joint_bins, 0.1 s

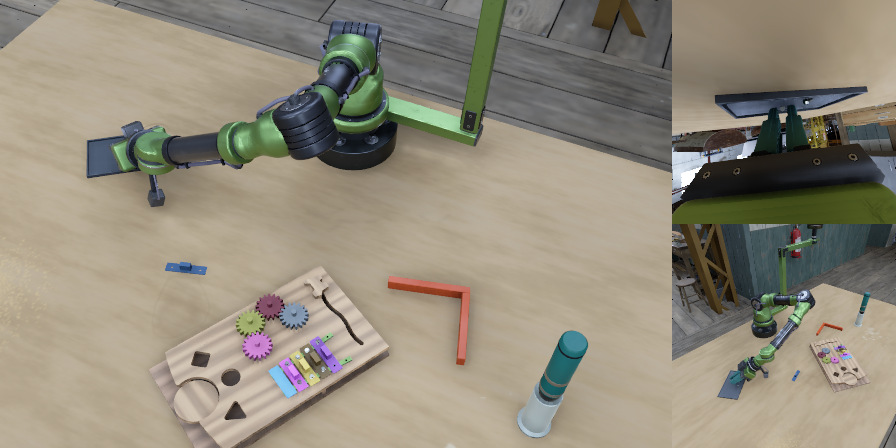R joints -16 71 -64 115 5 29 79, 211 -364 21, -43 -68 -59, 85 -53 0, 12. Camera 936 397 993, -57 -26 -78, -42 91 0

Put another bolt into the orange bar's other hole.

128 128 128 128 128 128 128 33
